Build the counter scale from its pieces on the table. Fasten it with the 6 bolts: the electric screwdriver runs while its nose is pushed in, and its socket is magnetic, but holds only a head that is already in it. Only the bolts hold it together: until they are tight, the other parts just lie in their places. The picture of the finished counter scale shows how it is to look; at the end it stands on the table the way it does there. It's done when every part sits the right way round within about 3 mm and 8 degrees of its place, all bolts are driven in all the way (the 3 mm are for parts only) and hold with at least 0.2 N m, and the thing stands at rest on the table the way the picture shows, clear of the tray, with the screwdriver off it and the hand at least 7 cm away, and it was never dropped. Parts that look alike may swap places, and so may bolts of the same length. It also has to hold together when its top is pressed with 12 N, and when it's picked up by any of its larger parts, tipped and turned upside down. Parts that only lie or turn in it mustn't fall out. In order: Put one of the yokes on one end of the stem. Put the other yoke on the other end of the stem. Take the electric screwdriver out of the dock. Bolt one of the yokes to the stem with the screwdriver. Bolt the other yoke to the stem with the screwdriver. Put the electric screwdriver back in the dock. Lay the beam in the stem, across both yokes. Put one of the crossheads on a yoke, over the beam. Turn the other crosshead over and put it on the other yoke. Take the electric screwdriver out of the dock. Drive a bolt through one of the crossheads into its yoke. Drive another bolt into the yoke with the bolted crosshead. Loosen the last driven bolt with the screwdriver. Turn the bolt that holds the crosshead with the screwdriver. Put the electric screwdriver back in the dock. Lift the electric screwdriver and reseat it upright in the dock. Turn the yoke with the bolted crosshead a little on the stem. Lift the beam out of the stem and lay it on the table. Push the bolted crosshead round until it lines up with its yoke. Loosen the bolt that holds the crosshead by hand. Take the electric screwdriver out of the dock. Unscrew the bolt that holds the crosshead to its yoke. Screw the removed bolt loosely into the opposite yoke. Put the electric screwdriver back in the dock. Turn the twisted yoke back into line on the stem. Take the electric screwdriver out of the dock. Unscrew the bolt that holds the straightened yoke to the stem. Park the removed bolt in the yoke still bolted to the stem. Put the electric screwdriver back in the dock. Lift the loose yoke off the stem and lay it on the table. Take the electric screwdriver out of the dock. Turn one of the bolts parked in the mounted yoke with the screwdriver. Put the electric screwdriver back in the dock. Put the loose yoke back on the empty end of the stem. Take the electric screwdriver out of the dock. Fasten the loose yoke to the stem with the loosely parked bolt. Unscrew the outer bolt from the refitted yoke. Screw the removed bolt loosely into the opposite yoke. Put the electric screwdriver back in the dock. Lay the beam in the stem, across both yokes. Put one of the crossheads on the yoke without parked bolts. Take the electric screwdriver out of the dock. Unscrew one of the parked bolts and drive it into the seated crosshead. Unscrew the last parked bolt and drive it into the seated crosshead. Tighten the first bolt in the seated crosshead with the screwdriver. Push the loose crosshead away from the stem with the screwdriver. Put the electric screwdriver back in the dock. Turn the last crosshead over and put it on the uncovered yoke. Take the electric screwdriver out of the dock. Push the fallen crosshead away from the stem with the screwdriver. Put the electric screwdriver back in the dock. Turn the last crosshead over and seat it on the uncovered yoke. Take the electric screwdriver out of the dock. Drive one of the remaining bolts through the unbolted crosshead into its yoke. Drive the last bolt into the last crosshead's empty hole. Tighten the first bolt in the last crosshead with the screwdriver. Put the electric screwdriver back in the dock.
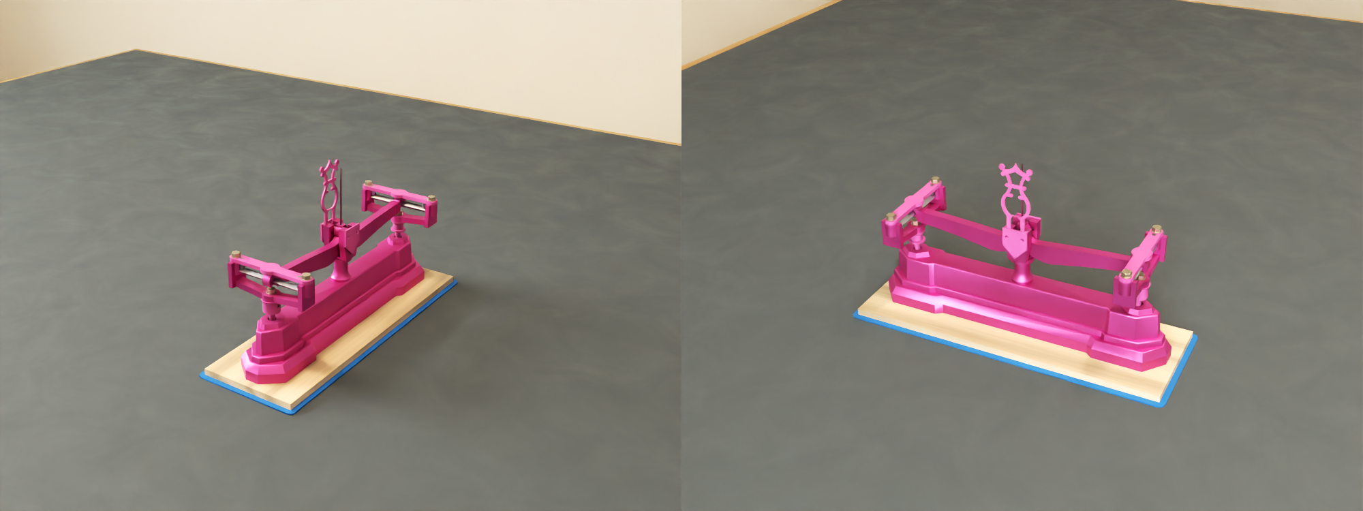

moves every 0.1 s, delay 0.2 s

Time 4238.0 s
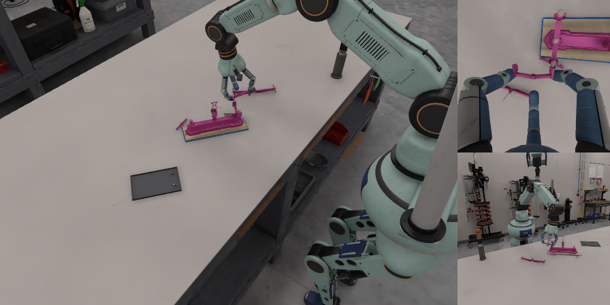C546 R505690502523597504404521520050t500458646i534521647m485509641e553587455

Rt499518495
Rt499519495
Rt499519495
Rt499518496
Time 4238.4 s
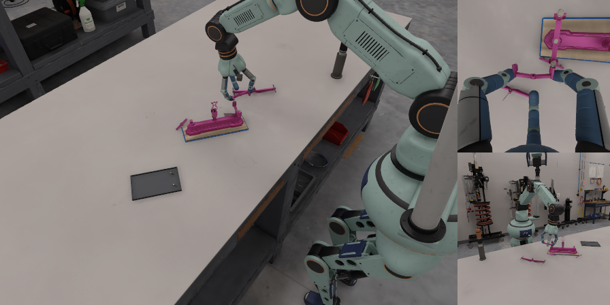C546 R505690502523597504404521520050t500458646i534521647m485509641e553587455

Rt499518496
Rt499518495
Rt499519495
Rt499519495
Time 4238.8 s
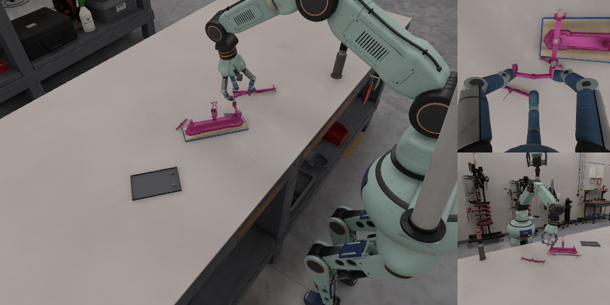C546 R505690502523597504404521520050t500458646i534521647m485509641e553587455

Rt499518496
Rt499518496
Rt499518495
Rt499519495
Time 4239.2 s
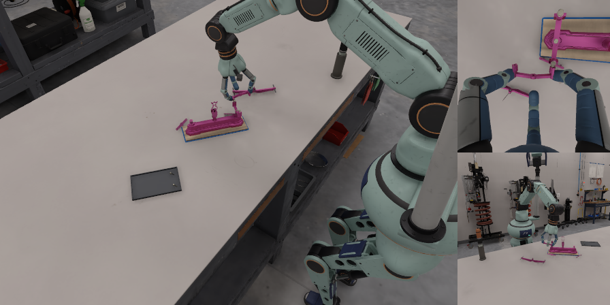C546 R505690502522597504404521520050t500458646i534521647m485509641e553587455

Rt499519495
Rt499519495
Rt499518495
Rt499518495
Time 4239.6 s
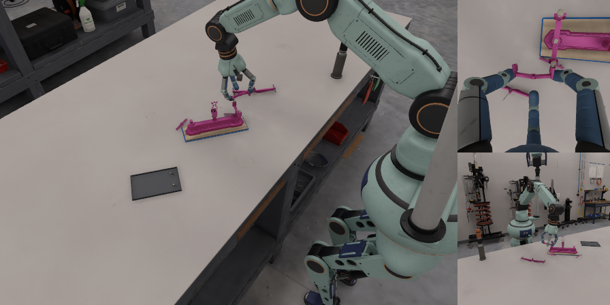C546 R505690502522597504404521520050t500458646i534521647m485509641e553587455

Rt499518496
Rt499519496
Rt499519496
Rt499519495
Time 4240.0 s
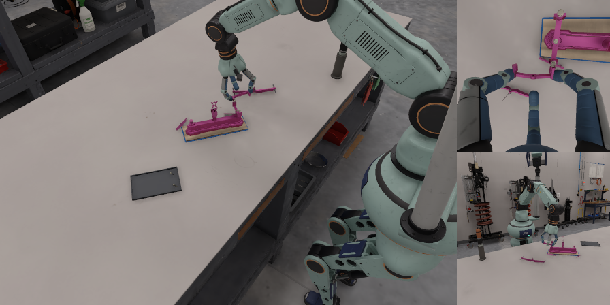C546 R505690502522597504404521520050t500458646i534521647m485509641e553587455

Rt499519495
Rt499519495
Rt499519495
Rt499519495
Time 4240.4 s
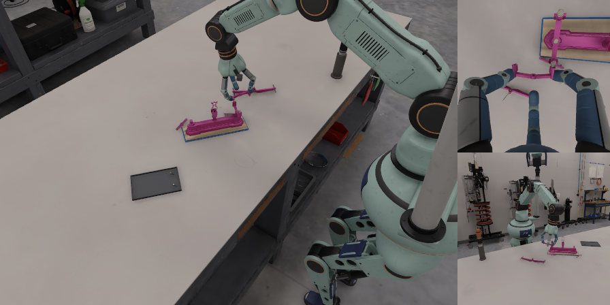C546 R505690502523597504404521520050t500458646i534521647m485509641e553587455

Rt499519495
Rt499518495
Rt499519495
Rt499518495
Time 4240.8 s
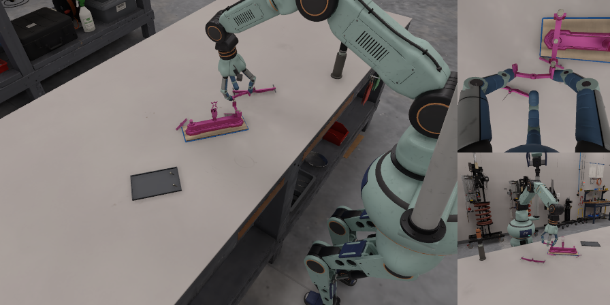C546 R505690502522597504404521520050t500458646i534521647m485509641e553587455

Rt499518495
Rt499518495
Rt499518496
Rt499518496
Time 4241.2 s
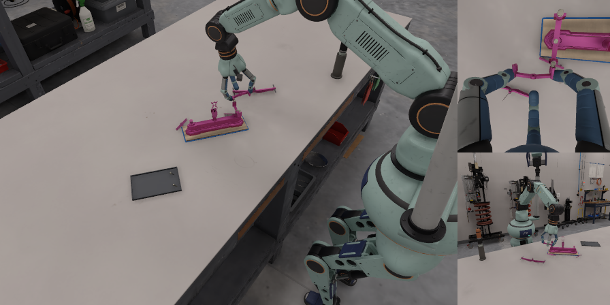C546 R505690502522597504404521520050t500458646i534521647m485509641e553587455

Rt499519496
Rt499519495
Rt499519495
Rt499519495
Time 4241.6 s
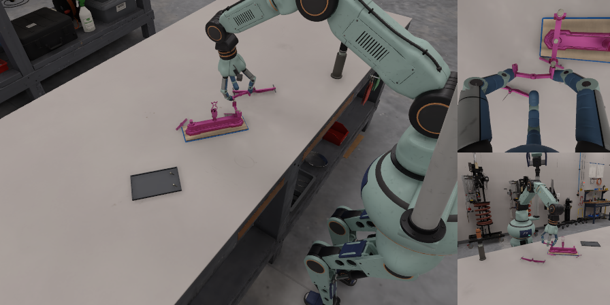C546 R505690502522597504404521520050t500458646i534521647m485509641e553587455

Rt499519495
Rt499519495
Rt499519495
Rt499519495
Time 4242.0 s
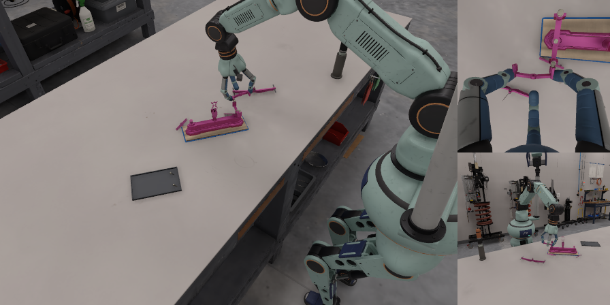C546 R505690502522597504404521520050t500458646i534521647m485509641e553587455

Rt499519495
Rt499519495
Rt499519495
Rt499519495
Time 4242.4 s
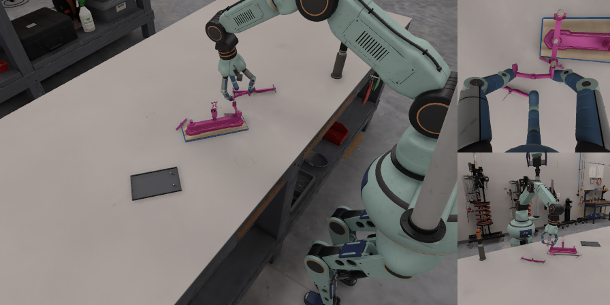C546 R505690502522597504404521520050t500458646i534521647m485509641e553587455

Rt499519495
Rt499519495
Rt499519495
Rt499519495
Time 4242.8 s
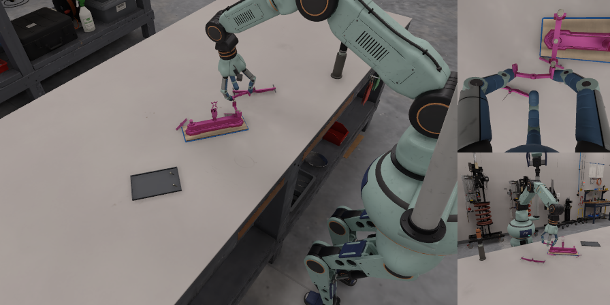C546 R505690502522597504404521520050t500458646i534521647m485509641e553587455

Rt499519495
R500500500500500501500t499519495
R500500500499500502500t499519495
R501500500499500502500t499518496
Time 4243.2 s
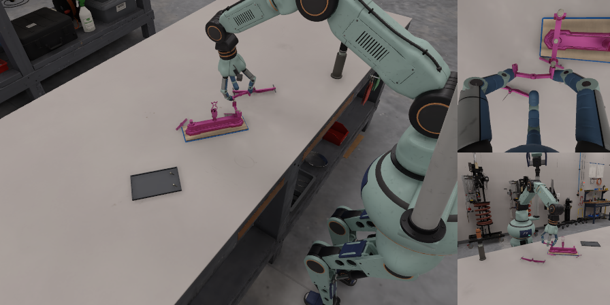C546 R505690502522597504404521520050t500458646i534521647m485509641e553587455

R500501499499500502500t499518496
R500501499t499518496
R500500499500500501500t499518496
Rt499518496
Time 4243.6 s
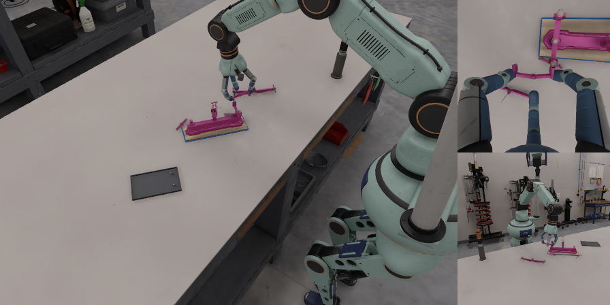C546 R505690502519598503404519520050t500458646i534521647m485509641e554586456

Rt499518496
Rt499518496
Rt499518496
Rt499518496
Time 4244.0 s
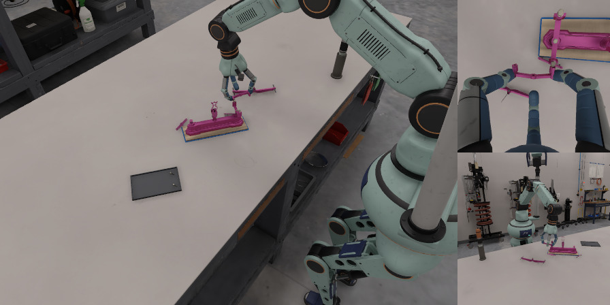C546 R505690502519598503404518520050t500458646i534521647m485509641e554585456

Rt499518496
Rt499518496
Rt499518496
Rt499518496
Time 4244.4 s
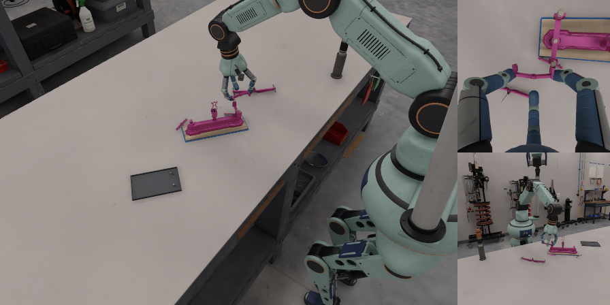C546 R505690502519598503404518520050t500458646i534521647m485509641e554585456

Rt499518496
Rt499518496
Rt499518496
Rt499518496
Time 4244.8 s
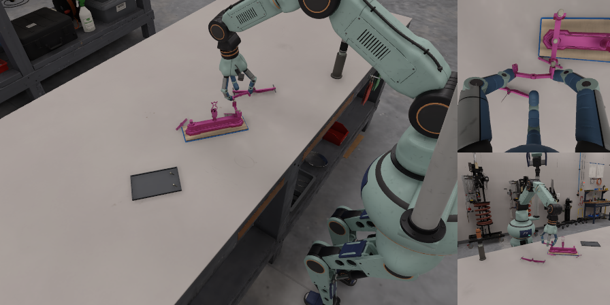C546 R505690502519598503404518520050t500458646i534521647m485509641e554585456

Rt499518496
Rt499518496
Rt499518496
Rt499518496
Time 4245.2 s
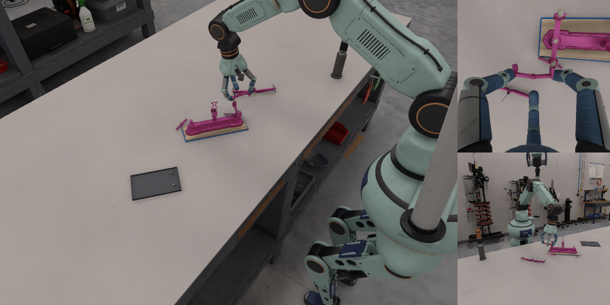C546 R505690502519598503404518520050t500458646i534521647m485509641e554585456

Rt499518496
Rt499518496
Rt499518496
Rt499518496
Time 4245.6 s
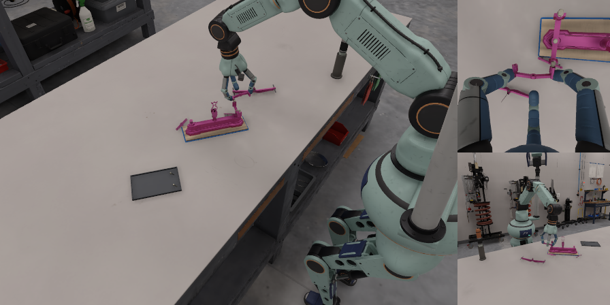C546 R505690502519598503404518520050t500458646i534521647m485509641e554585456

Rt499518496
Rt499518496
Rt499518496
Rt499518496
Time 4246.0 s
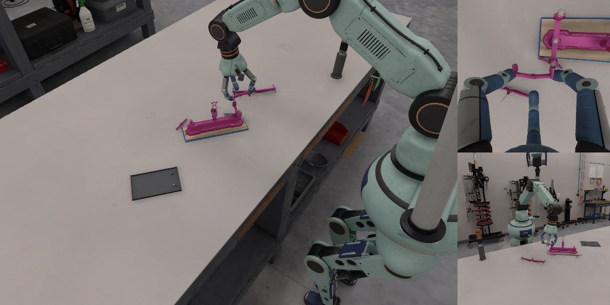C546 R505690502519598503404518520050t500458646i534521647m485509641e554585456

Rt499518496
Rt499518496
Rt499518496
Rt499518496
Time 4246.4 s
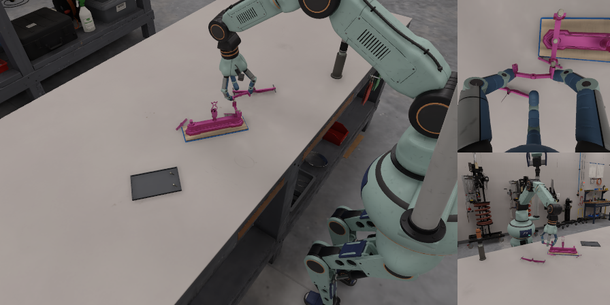C546 R505690502519598503404518520050t500458646i534521647m485509641e554585456

Rt499518496
Rt499518496
Rt499518496
Rt499518496
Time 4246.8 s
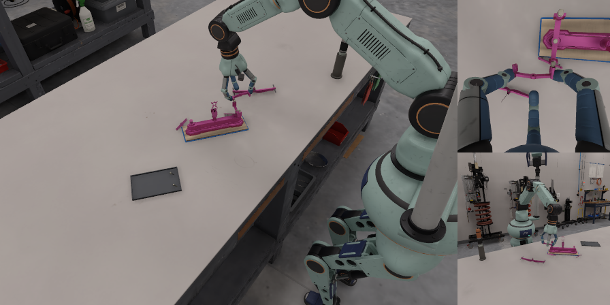C546 R505690502519598503404518520050t500458646i534521647m485509641e554585456

Rt499518496
Rt499518496
Rt499518496
Rt499518496
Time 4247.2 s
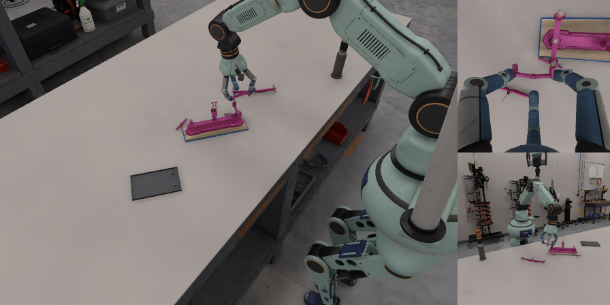C546 R505690502519598503404518520050t500458646i534521647m485509641e554585456

Rt499518496
Rt499518496
Rt499518496
Rt499518496
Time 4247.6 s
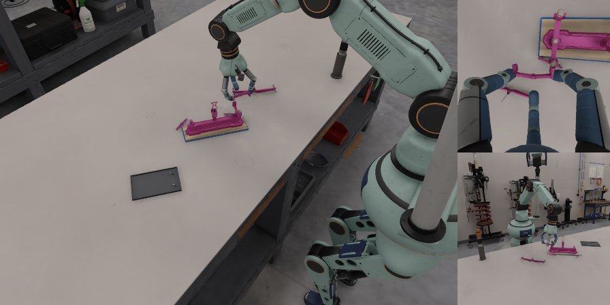C546 R505690502519598503404518520050t500458646i534521647m485509641e554585456

Rt499518496
Rt499518496
Rt499518496
Rt499518496
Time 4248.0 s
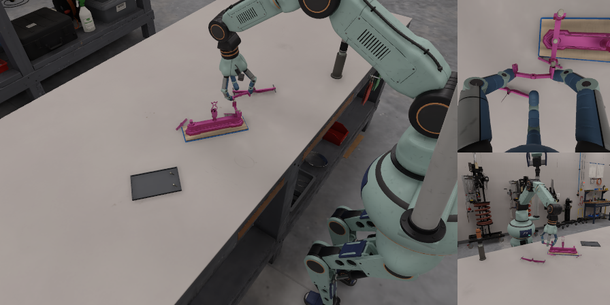C546 R505690502519598503404518520050t500458646i534521647m485509641e554585456

Rt499518496
Rt499518496
Rt499518496
Rt499518496
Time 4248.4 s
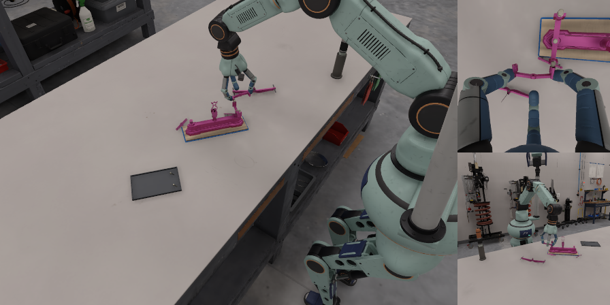C546 R505690502519598503404518520050t500458646i534521647m485509641e554585456

Rt499518496
Rt499518496
Rt499518496
Rt499518496
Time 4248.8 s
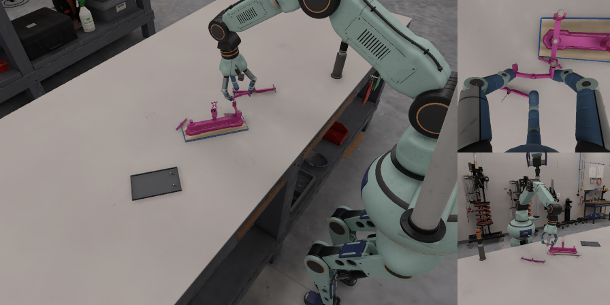C546 R505690502519598503404518520050t500458646i534521647m485509641e554585456

Rt499518496
Rt499518496
Rt499518496i487478493
Rt499518496
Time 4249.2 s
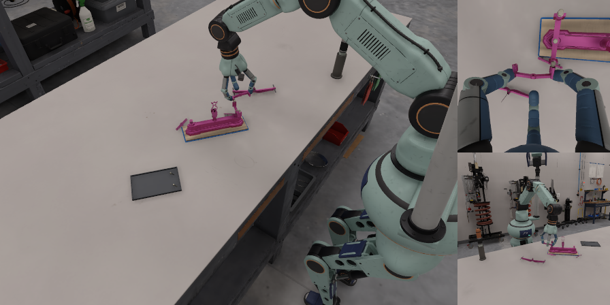C546 R505690502519598503404518520050t500458646i534521647m485509641e554585456

Rt499518496
Rt499518496
Rt499518496
Rt499518496
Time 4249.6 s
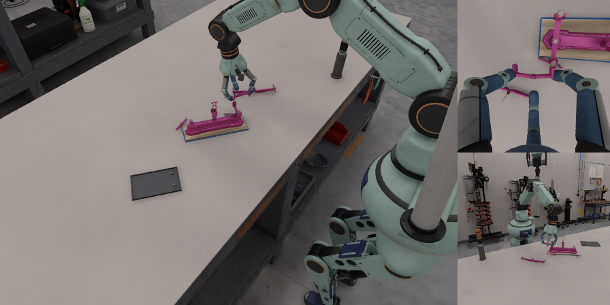C546 R505690502519598503404518520050t500458646i534521647m485509641e554585456

Rt499518496
Rt499518495
Rt499518495
Rt499518496
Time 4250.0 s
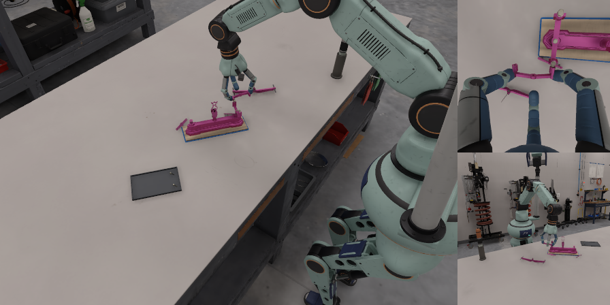C546 R505690502519598503404518520050t500458646i534521646m485509641e554585456

Rt499518496
Rt499518496
Rt499518496
Rt499518496
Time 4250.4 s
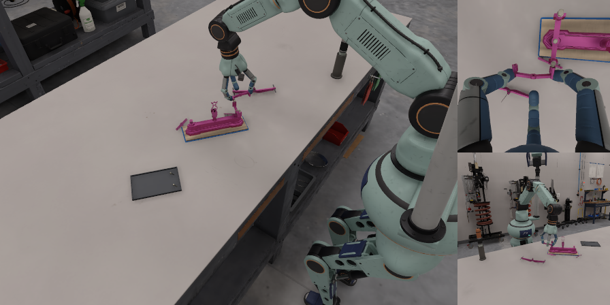C546 R505690502519598503404518520050t500458646i534521646m485509641e554585456

Rt499518495
Rt499518495
Rt499518496
Rt499518496
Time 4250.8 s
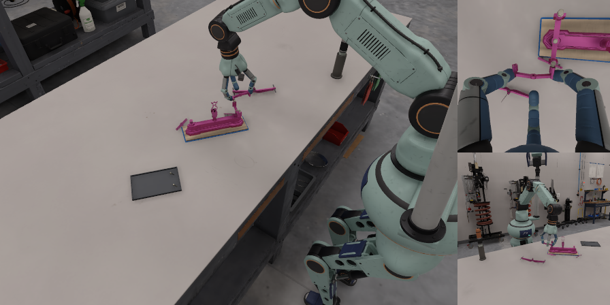C546 R505690502519598503404518520050t500458646i534521646m485509641e554585456

Rt499518496
Rt499518496
Rt499518495
Rt499518495
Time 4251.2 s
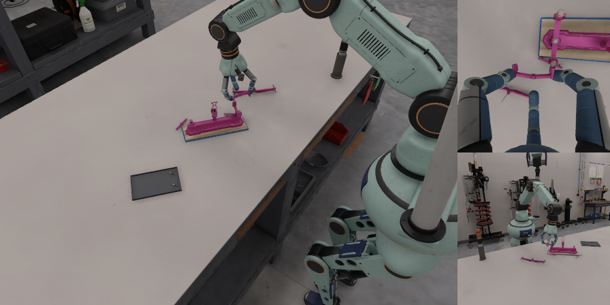C546 R505690502519598503404518520050t500458646i534521646m485509641e554585456

Rt499518496
Rt499518496
Rt499518496
Rt499518495
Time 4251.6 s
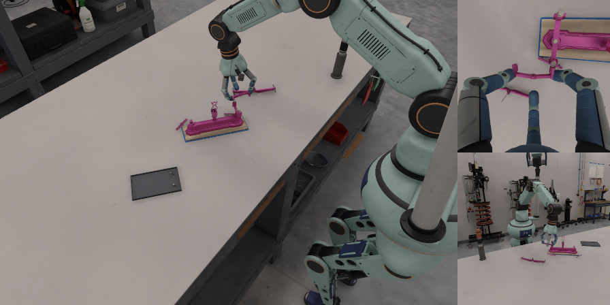C546 R505690502519598503404518520050t500458646i534521646m485509641e554585456

Rt499518495
Rt499518496
Rt499518496
Rt499518496
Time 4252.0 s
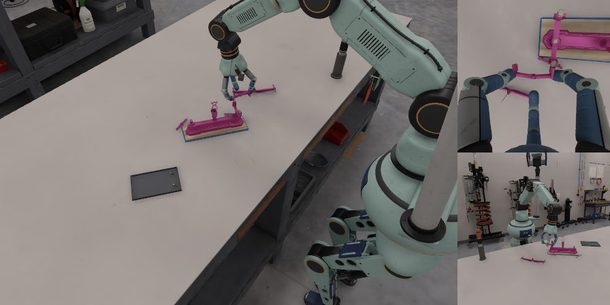C546 R505690502519598503404518520050t500458646i534521646m485509641e554585456

Rt499518495
Rt499518495
Rt499518495
Rt499518496
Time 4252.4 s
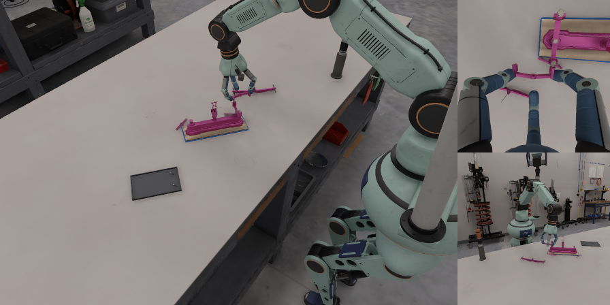C546 R505690502519598503404518520050t500458646i534521646m485509641e554585456

Rt499518496
Rt499518496
Rt499518496
Rt499518495
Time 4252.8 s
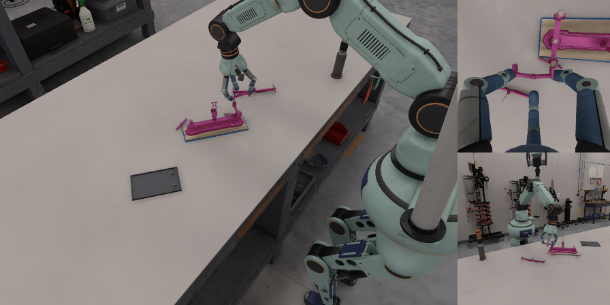C546 R505690502519598503404518520050t500458646i534521646m485509641e554585456

Rt499518495
Rt499518496
Rt499518496
Rt499518496
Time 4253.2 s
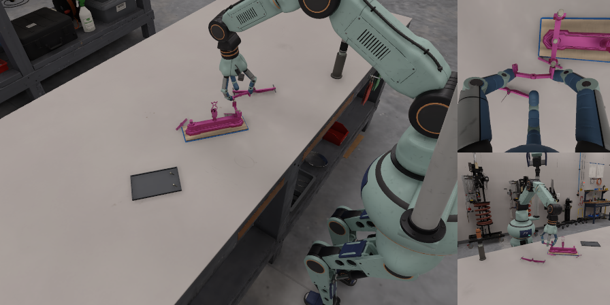C546 R505690502519598503404518520050t500458646i534521646m485509641e554585456

Rt499518495
Rt499518495
Rt499518496
Rt499518496
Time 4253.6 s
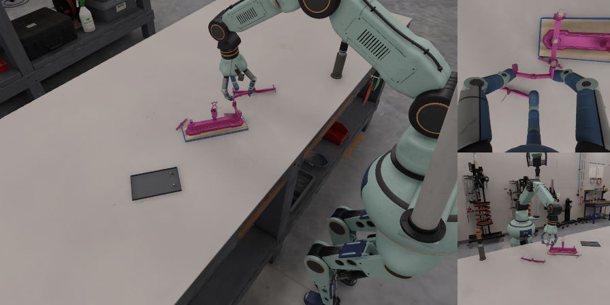C546 R505690502519598503404518520050t500458646i534521646m485509641e554585456

Rt499518496
Rt499518495
Rt499518495
Rt499518496
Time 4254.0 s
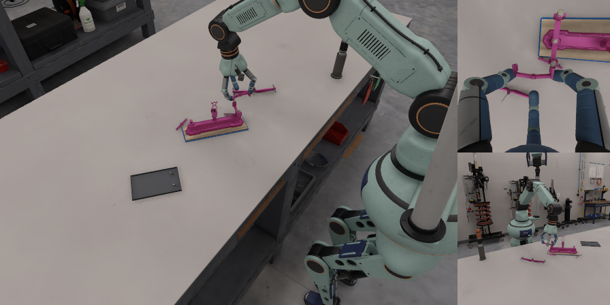C546 R505690502519598503404518520050t500458646i534521646m485509641e554585456

Rt499518496
Rt499518496
Rt499518495
Rt499518495
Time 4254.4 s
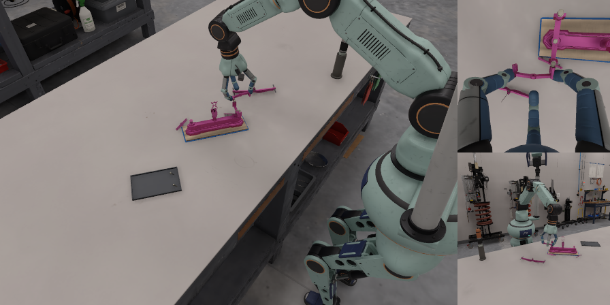C546 R505690502519598503404518520050t500458646i534521646m485509641e554585456

Rt499518496
Rt499518496
Rt499518496
Rt499518495
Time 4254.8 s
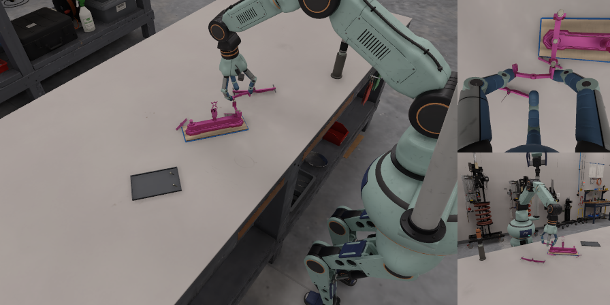C546 R505690502519598503404518520050t500458646i534521646m485509641e554585456

Rt499518495
Rt499518496
Rt499518496
Rt499518496
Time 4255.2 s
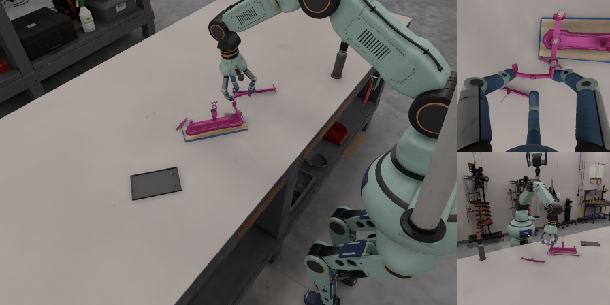C546 R505690502519598503404518520050t500458646i534521646m485509641e554585456

Rt499518495
Rt499518495
Rt499518496
Rt499518496
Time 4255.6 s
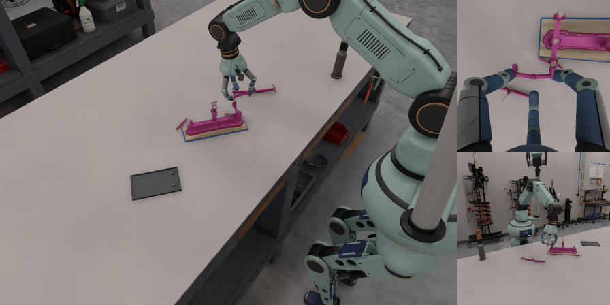C546 R505690502519598503404518520050t500458646i534521646m485509641e554585456

R500500500500500501500t499518496
R500501500499500501500t499518495
R500501500499500502500t499518495
R500501501499500503500t499518496
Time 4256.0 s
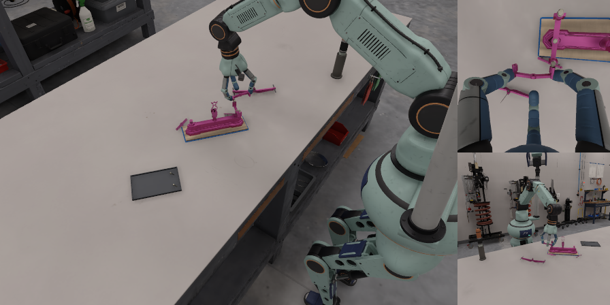C546 R505690502518598502403517520050t500458646i534521646m485509641e554585456

R500501501499500503500t499519496
Rt499518496
R500500500500500501500t499519495
Rt499519495
